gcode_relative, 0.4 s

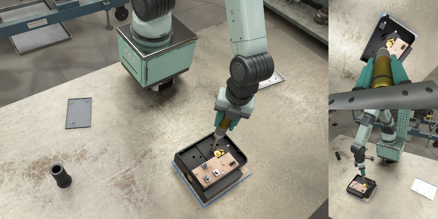R 456 -67 232, 0 0 -100, 77 63 0, 33. Camera 662 -489 829, -46 40 -80, 57 82 8

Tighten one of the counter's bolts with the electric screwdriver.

G91 G1 X-0.1 Y0.1 Z-3.2 A0.0 B0.2 C0.0 S23.5
